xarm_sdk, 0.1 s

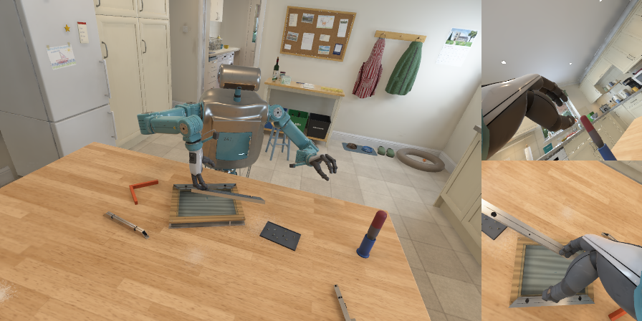R 577 -209 949, -35 55 -76, 65 -44 -62, 84, tips 15 -1 124, 24 95 126, 6 101 125. L 664 292 978, 94 8 -32, -32 -7 -95, 32, tips 15 -24 124, 24 -70 125, 7 -71 125. Base. Camera 1419 -347 1501, -83 27 -48, 25 96 10
right.set_servo_cartesian([577.5, -208.8, 949.1, -140.6, -11.4, 46.3])
right.set_gripper_position(740)
right.move_thumb(14.7, -0.9, 124.5)
right.move_index(24.0, 94.7, 125.8)
right.move_middle(6.3, 100.8, 125.2)
left.set_servo_cartesian([663.6, 292.5, 978.5, -108.7, -2.2, -84.4])
left.set_gripper_position(284)
left.move_thumb(15.4, -23.5, 124.5)
left.move_index(23.8, -70.5, 125.1)
left.move_middle(6.7, -70.7, 124.9)
base.move(0.0, 0.0, 0.0)

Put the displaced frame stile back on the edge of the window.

right.set_servo_cartesian([571.4, -170.7, 954.9, -138.7, -12.0, 47.0])
right.set_gripper_position(734)
right.move_thumb(14.8, -0.9, 124.5)
right.move_index(23.5, 94.1, 125.4)
right.move_middle(6.9, 100.1, 125.2)
left.set_servo_cartesian([656.4, 266.8, 983.5, -101.8, -1.0, -90.4])
left.set_gripper_position(283)
left.move_thumb(15.7, -23.8, 124.5)
left.move_middle(6.7, -70.5, 125.0)
